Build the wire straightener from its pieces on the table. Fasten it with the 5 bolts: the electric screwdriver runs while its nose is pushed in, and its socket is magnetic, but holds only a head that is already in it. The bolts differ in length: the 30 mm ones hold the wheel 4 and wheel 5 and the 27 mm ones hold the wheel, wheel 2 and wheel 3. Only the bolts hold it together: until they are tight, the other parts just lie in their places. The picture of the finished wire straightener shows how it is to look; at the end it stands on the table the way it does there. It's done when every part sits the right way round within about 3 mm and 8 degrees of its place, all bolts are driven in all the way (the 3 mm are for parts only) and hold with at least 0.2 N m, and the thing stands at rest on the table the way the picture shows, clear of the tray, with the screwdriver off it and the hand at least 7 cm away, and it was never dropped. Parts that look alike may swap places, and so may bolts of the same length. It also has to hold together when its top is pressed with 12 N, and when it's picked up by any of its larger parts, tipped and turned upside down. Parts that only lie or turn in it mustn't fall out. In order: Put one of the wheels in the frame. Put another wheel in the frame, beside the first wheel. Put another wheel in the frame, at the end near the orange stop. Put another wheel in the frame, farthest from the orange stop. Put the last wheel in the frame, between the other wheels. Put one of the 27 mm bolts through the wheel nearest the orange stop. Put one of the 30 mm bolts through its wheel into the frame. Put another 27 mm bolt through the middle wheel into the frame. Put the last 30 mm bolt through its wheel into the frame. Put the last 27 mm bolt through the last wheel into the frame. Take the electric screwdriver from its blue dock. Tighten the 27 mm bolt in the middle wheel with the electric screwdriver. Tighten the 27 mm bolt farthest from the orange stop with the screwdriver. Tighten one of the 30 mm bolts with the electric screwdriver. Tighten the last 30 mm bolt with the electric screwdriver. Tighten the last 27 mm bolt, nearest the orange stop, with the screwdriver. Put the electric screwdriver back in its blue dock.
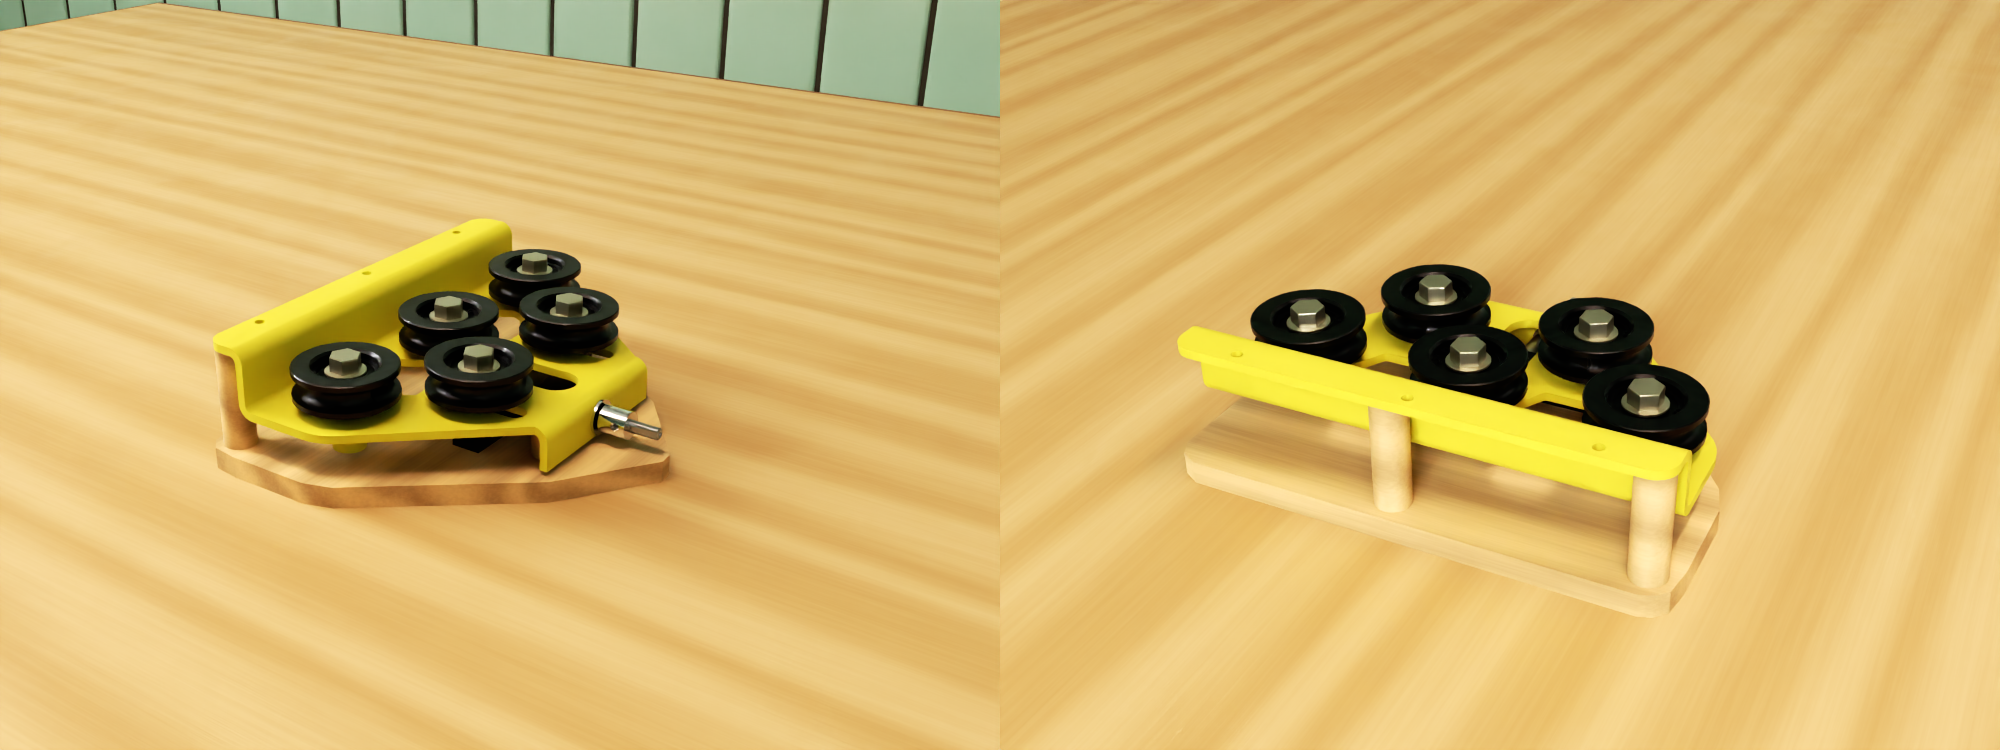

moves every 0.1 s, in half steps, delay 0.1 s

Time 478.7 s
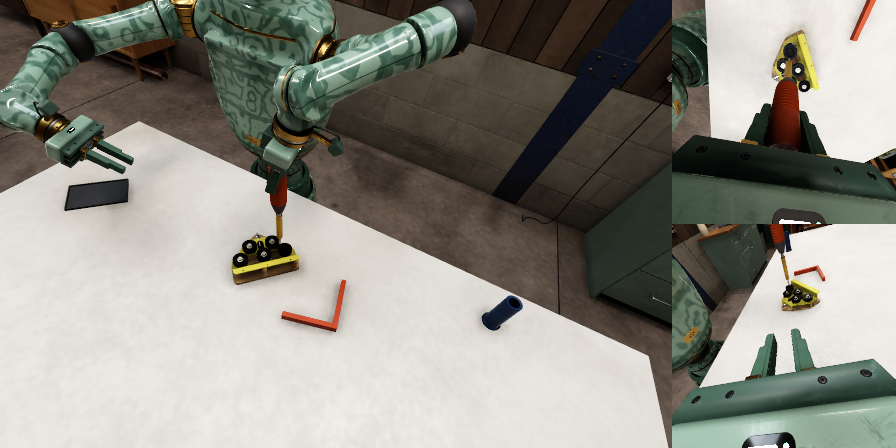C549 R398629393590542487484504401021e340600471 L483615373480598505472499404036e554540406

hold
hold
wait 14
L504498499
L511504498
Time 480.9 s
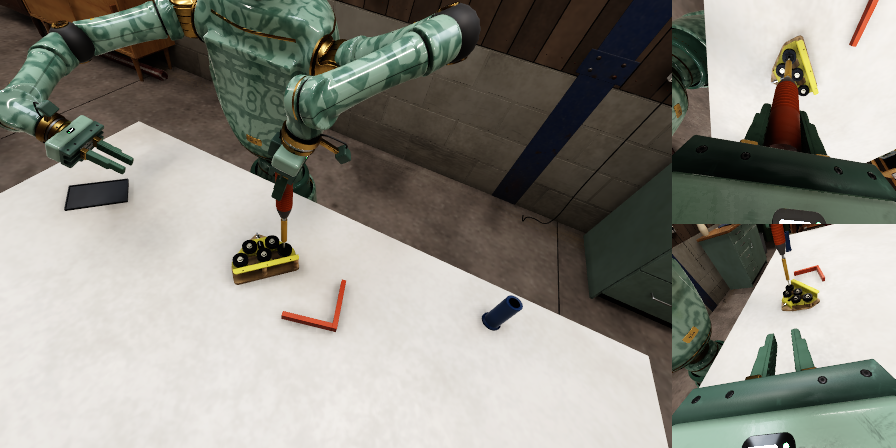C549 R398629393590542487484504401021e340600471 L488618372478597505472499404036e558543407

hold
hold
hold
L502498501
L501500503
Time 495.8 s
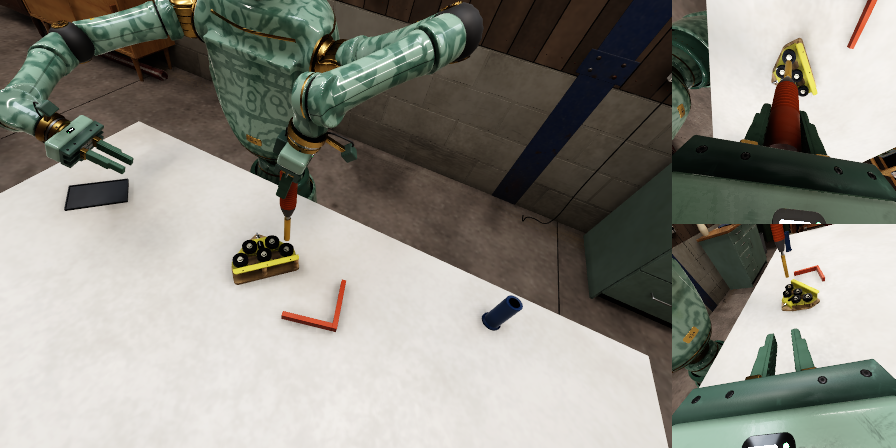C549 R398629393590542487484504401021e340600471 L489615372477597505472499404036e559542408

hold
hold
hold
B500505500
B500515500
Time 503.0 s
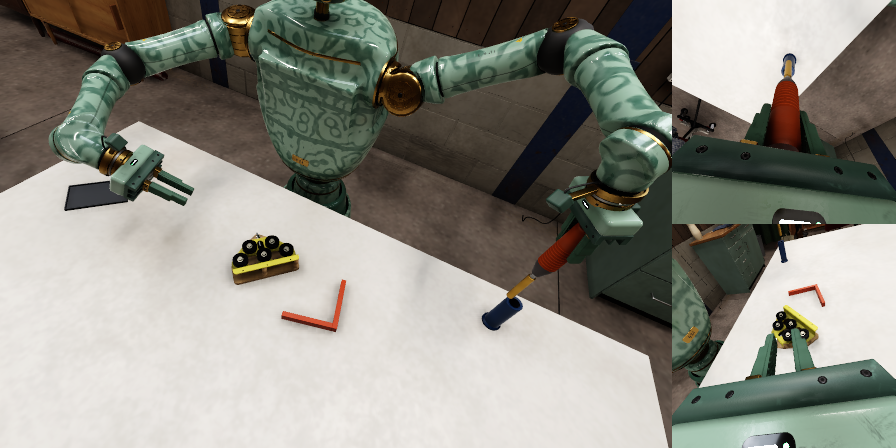C549 R438629374590542487484504401021e380600451 L622601335521598496513501599036e613541410

L529508496506532494500
L520520497504520495500
L511532498501508498500
L504524501
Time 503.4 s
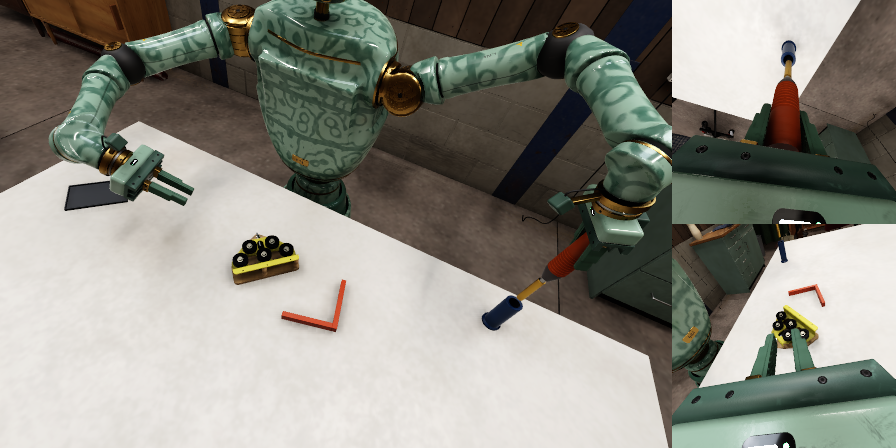C549 R438629374590542487484504401021e380600451 L627606334524597495528498596036e614544409

hold
hold
hold
hold
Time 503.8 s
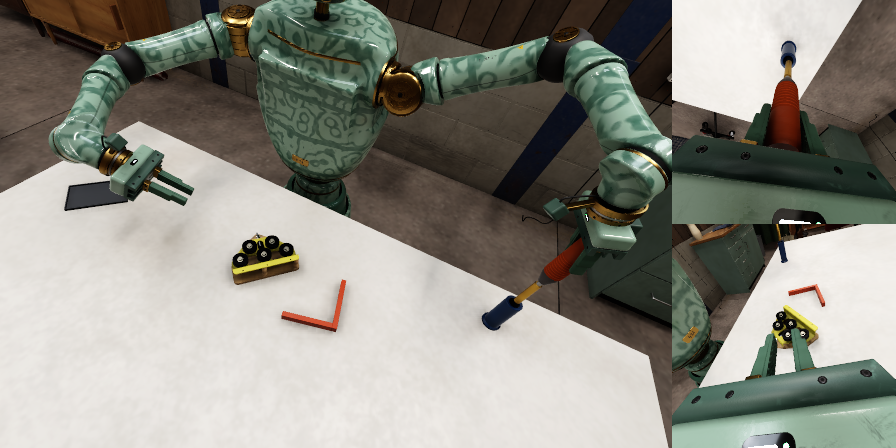C549 R438629374590542487484504401021e380600451 L627607334523597495528498596036e615544409

L500506500
L499522502
L499538504
L499546504
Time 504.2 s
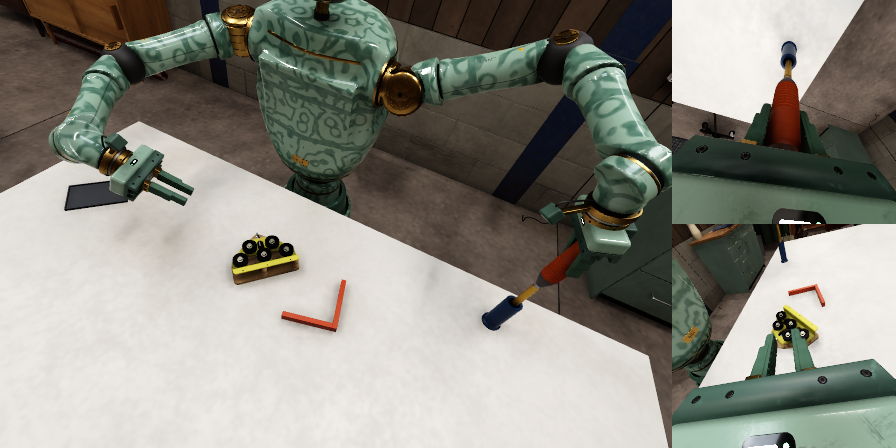C549 R438629374590542487484504401021e380600451 L627612334523597495528498596036e616547409

L499556502
L499572502
L499572502
L499558502
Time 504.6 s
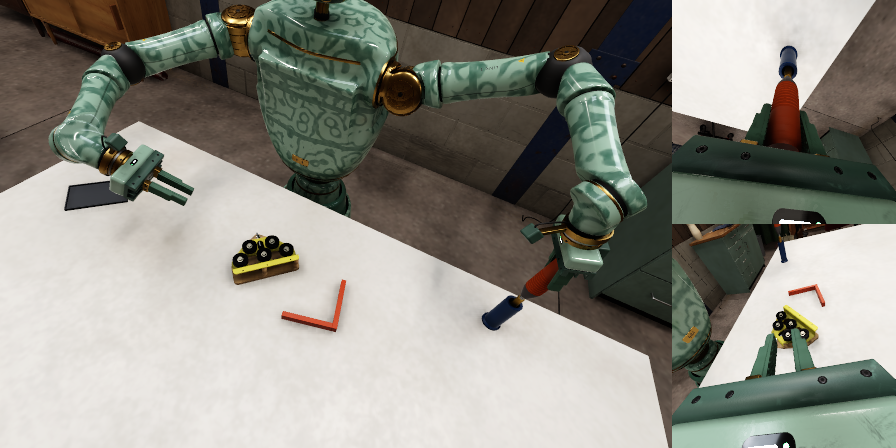C549 R438629374590542487484504401021e380600451 L627627334523597495528498596036e619553407

L499538502
L497528501e508522496
L497518501
hold
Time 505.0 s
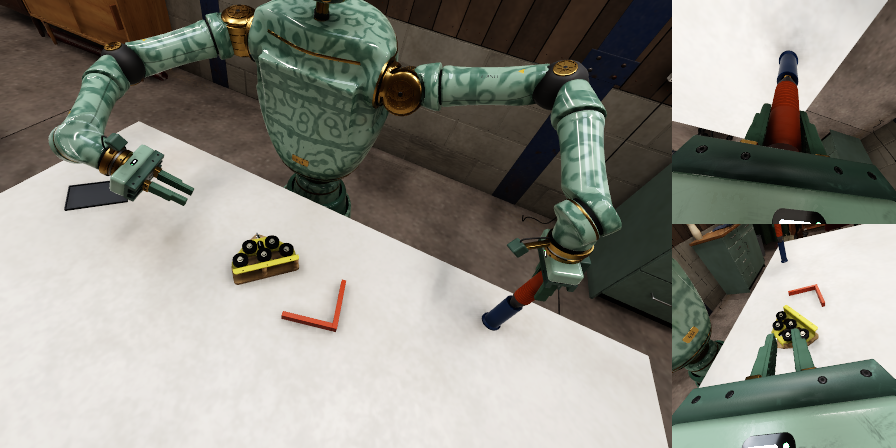C549 R438629374590542487484504401021e380600451 L627634334523597495528498596036e620557406

hold
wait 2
L500498500498500499524
hold
hold
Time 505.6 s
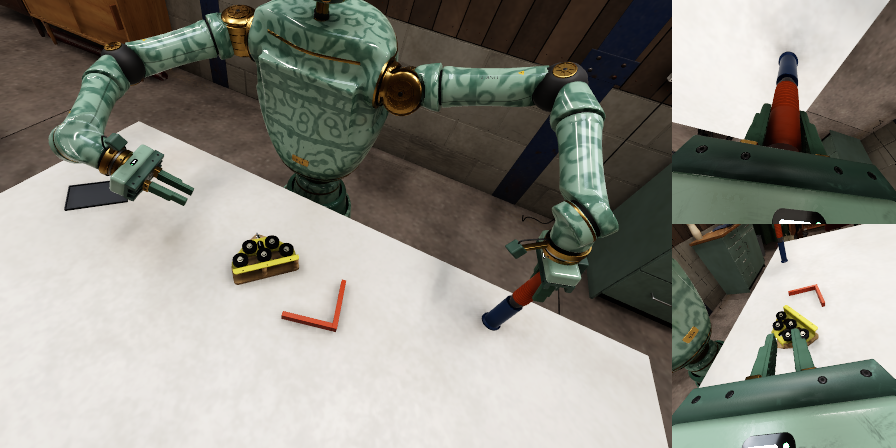C549 R438629374590542487484504401021e380600451 L627635334523597495528498596036e620558406

hold
hold
hold
hold
L497482503
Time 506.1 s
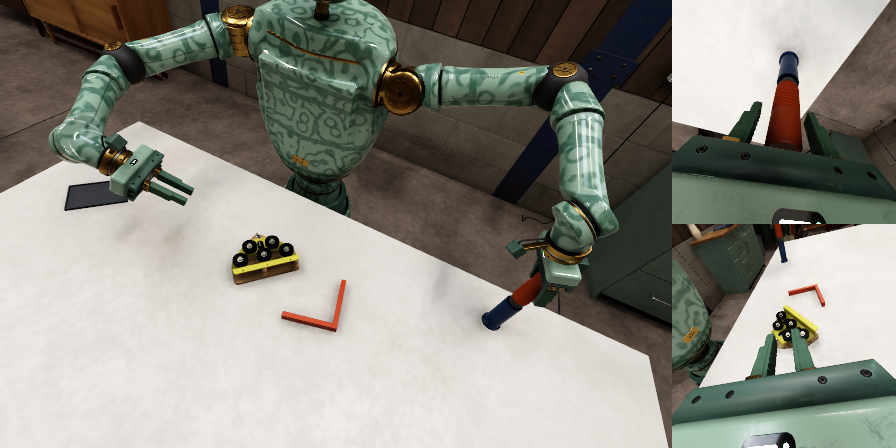C549 R438629374590542487484504401021e380600451 L627634334523597495528498596060e620557406

L490458505
L473436510
L452426517
L449434518
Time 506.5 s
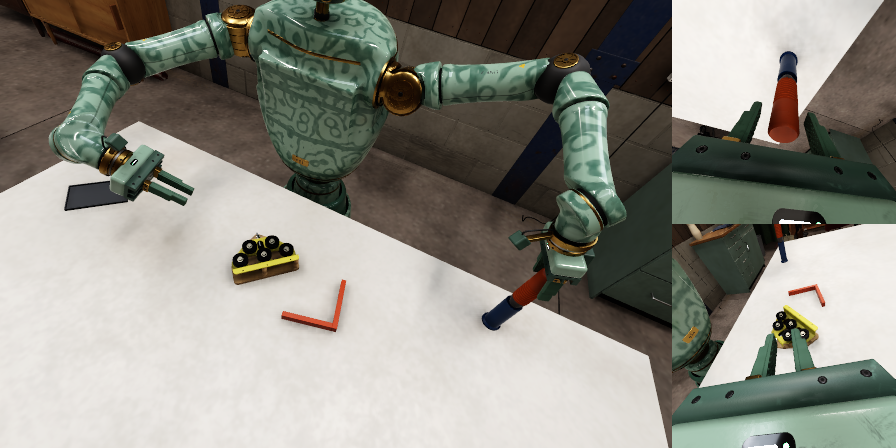C549 R438629374590542487484504401021e380600451 L623625336524597494528499596060e618550409

L457452512
L474472508
hold
hold
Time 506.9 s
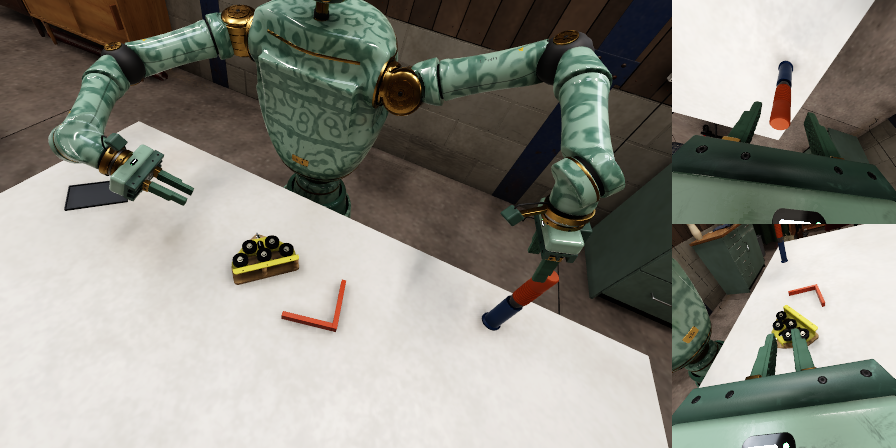C549 R438629374590542487484504401021e380600451 L615616338524597495528498596060e616546411

hold
hold
hold
hold
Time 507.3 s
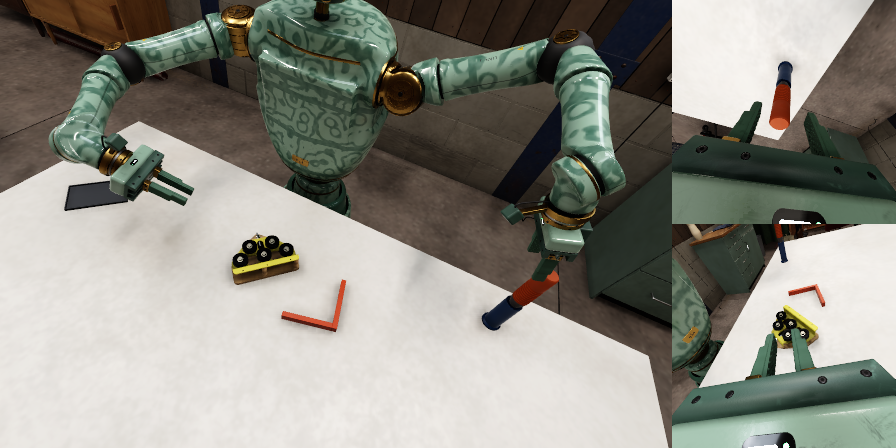C549 R438629374590542487484504401021e380600451 L615616338524597495528498596060e616546410

hold
hold
hold
hold
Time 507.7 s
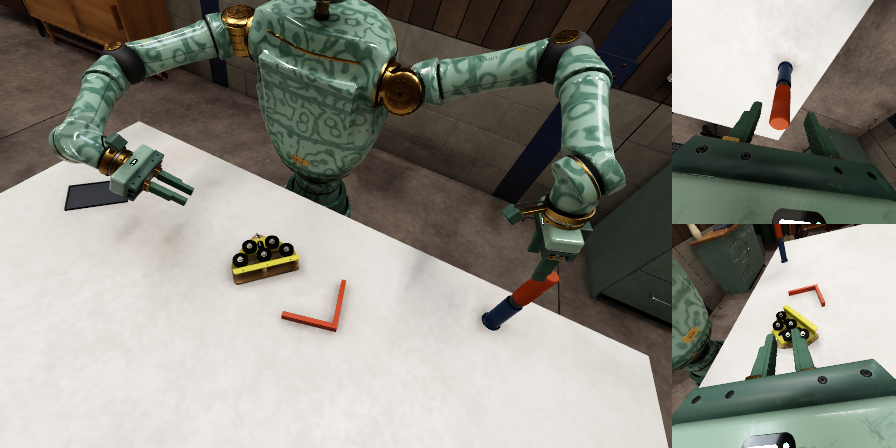C549 R438629374590542487484504401021e380600451 L615616338523597495528498596060e616546410

done
